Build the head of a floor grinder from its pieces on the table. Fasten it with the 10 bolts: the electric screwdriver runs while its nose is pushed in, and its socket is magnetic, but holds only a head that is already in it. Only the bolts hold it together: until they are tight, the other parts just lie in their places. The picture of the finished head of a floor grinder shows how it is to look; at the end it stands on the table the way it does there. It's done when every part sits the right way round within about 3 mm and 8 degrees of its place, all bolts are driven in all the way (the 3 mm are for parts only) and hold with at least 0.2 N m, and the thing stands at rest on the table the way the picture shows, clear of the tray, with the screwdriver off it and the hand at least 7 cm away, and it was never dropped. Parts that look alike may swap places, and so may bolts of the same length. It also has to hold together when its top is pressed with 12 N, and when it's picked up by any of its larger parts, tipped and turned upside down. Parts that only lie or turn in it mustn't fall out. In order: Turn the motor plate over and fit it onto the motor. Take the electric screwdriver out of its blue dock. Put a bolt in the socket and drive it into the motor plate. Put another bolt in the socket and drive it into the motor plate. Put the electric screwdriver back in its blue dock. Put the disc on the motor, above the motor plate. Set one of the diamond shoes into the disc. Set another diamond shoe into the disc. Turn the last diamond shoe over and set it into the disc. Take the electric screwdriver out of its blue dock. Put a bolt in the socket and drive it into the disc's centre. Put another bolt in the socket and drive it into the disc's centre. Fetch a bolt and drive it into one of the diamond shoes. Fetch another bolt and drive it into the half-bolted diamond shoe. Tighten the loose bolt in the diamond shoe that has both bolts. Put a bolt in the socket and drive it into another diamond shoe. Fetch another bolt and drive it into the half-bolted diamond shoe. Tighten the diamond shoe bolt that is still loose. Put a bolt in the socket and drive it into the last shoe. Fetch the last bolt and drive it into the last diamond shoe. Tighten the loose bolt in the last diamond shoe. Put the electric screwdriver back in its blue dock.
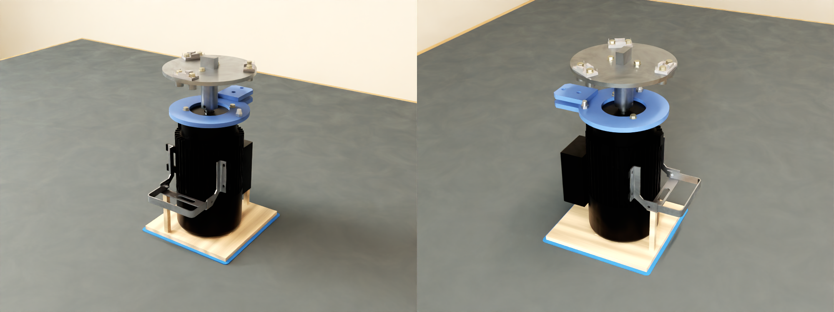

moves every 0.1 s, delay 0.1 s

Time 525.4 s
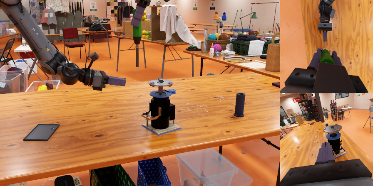C516 R488569520594521526527498404001e391485485 L495515520465594497490499599037e586440553

R521490504500500499500
R514493503
R507497502
hold
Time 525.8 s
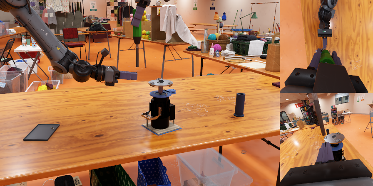C516 R498564522595517526527497404001e396487485 L495515520465594497490499599037e586440553

hold
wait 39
L500500500
L500503500
L500506500
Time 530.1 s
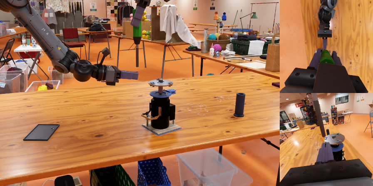C516 R498564522595517526527497404001e396487485 L495515520465594497490499599037e586441553

L500506500
L501505500
R500499500 L501504500
L500503500
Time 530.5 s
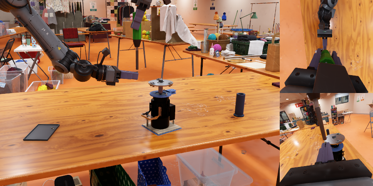C516 R498564522595517526527497404001e396487485 L495518520465594497490499599037e586442553

L500502500
L500502500
hold
L500501500
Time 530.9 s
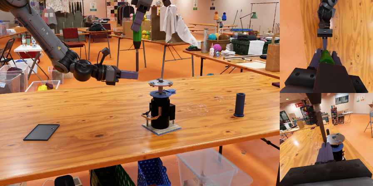C516 R498564522595517526527497404001e396486485 L495520520465594497490499599037e585443553

L500503500
L501504500
L501504499
L501504499
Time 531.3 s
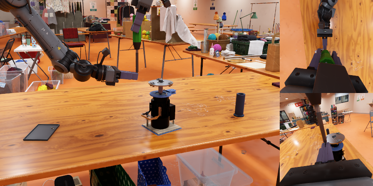C516 R498565522595518526527497404001e396486485 L495520520465594497490499599037e585444554

L500504500
L500504500
L500504500
L500502500
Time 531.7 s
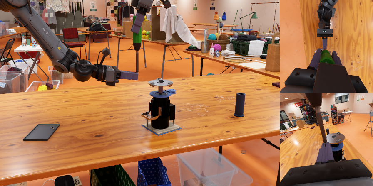C516 R498565522595518526527497404001e396487485 L495521520465594497490499599037e585444554

L500499500
L500498500
L500498500
hold
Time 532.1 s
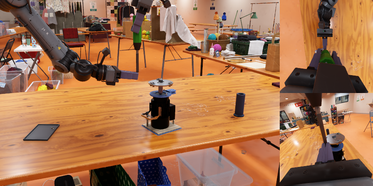C516 R498564522595517526527497404001e396486485 L495521520465594497489499599037e585444553

L500499499
hold
hold
hold
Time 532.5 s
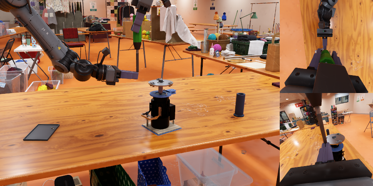C516 R498564522595517526527497404000e396486485 L495520520465594497490499599037e585444553

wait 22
R500500500500500500514
R500500500500500500512
hold
hold
hold
hold
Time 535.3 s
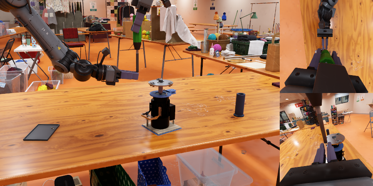C516 R498564522595517526527497404012e396487485 L495521520465594497490499599037e585444553

R498501499
R493502498
R486505497501500501500
R478508496502501502500
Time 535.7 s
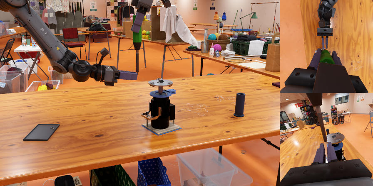C516 R496565522595517526527498404012e395486485 L495521520465594497490499599037e585444553

R477509496505502503500 L502499499
R480508497510503506500 L505499497
R484507498513504508500 L512499492
R486507498515505509500 L520500486e507491506
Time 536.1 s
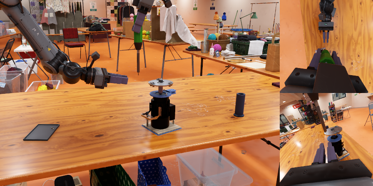C516 R487568521595521525523511403012e390485486 L497521519465594497490499599037e586444554

R488507499515505509500 L525500483
R489506499515505509500 L527499482
R488507499515506509500 L524502484
R488506499514507509500 L517508489
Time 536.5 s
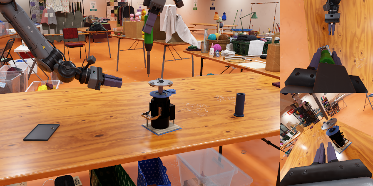C516 R481571520593529523512535407012e385483486 L508521511465594497490499599037e589440557

R487506499514507509500 L509511495
R487506499515507508500 L503510498
R488507498515507508500 L500506499
R488507499514507508500
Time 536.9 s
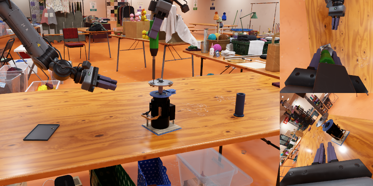C516 R475574520591536520496556417012e380481487 L511526509465594497489499599037e590442559

R488506499514508508500 L500499500
R488506499514508508500
R488506499514508508500e494496499
R488506498514509508500
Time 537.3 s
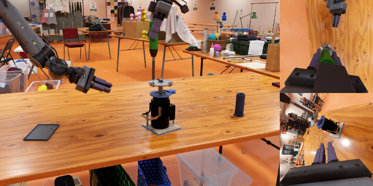C516 R470576519589543518479572433012e376479488 L511526509465594497490499599037e590442559

R487506498513509508500
R487506499513509508500
R487506500513510507500
R488506499513511507500
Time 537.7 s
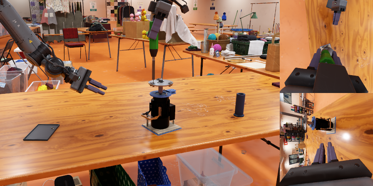C516 R465579519585550516462580454012e373478489 L511526509465594497490499599037e590442559

R488505499513510507500
R488505498513510507500
R488506498513511507504
R487507499513512507500
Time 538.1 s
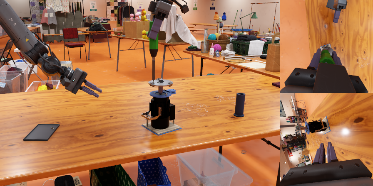C516 R459581518582556513447582478012e370476490 L511526509465594497490499599037e590442559

R487506498512512507500
R487506499512511507500
R488506498512512506504
R487506499512512506497
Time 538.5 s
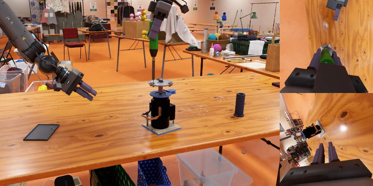C516 R454584517578562510437578505016e367475492 L511526509465594497490499599037e590442559

R487506499511512506500
R487506498511513506500
R488506499511514506500
R488506499511514506500
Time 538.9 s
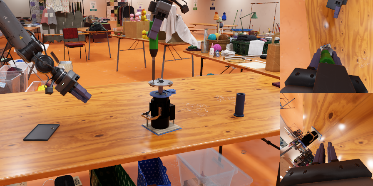C516 R448587516573568506434568531013e365473494 L511526509465594497490499599037e590442559

R487506499511513506500
R487505498510513506500
R487505498510514505500
R488506499510515505500
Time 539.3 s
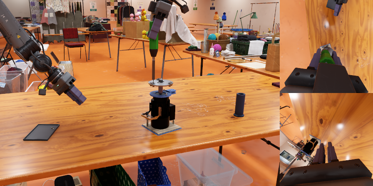C516 R442589515568574503437555555013e362472495 L511526509465594497490499599037e590442559

R488507499509515505500
R488506498509515505500e499499501
R487506499509515505500
R487506498509515505500
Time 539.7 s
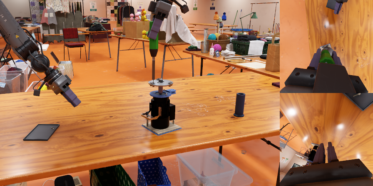C516 R437592514562578499449541576013e361472497 L511526509465594497490499599037e590442559

R487505500509515504500
R487505498508515504500
R487505499508515504504
R487505498508516504500
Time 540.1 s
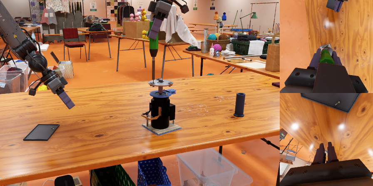C516 R431595513556583496467527590013e359471498 L511526509465594497490499599037e590442559

R487506499508516504500
R487506499507516504500
R487505499507516504504
R487505499506517504497
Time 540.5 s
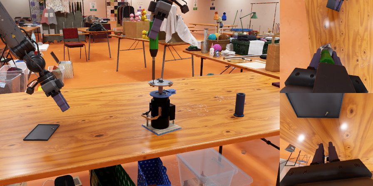C516 R424598513550586493490514598017e358471501 L511526509465594497490499599037e590442559

R487506499506517504500
R488507499506517503500
R486510498505516503500
R483515499505515503500
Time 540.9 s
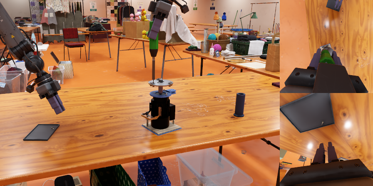C516 R418601512543590489515505599014e357471503 L511526509465594497490499599037e590442559

R483521500504511502497
R488527499501505501507
R493526499
R498518500
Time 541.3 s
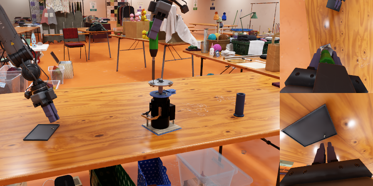C516 R412611512539591487528502596011e359476508 L511526509465594497490499599037e590442559

R499509499
R499503499
hold
hold
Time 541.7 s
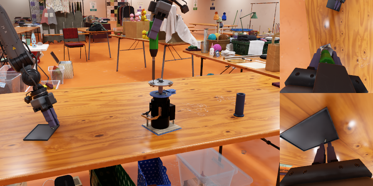C516 R411615512539591487528502596011e362479510 L511526509465594497490499599037e590442559

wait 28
L501501500
hold
hold
L500500499
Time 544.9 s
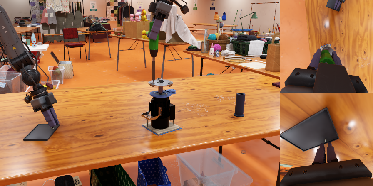C516 R411615512539591487528502596011e362479510 L511526509465594497490499599037e590442559

L500501499
L500501500
L501501500
L501502500
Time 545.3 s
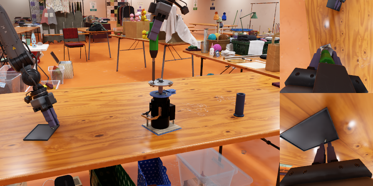C516 R411615512539591487528502596011e362479510 L511527509465594497490499599037e589443559

hold
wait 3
L500501501
L500499501
L500497501
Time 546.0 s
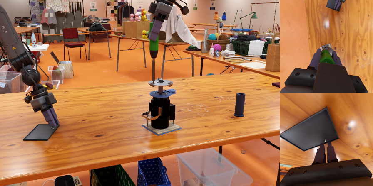C516 R411615512539591487528502596011e362479510 L511527509465594497490499599037e589443559

hold
R500500500
L500500499
hold
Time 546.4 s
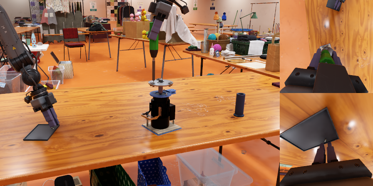C516 R411615512539591487528502596011e362479510 L511527509465594497489499599037e590443559

L501501500
L501501500
L501502500
hold
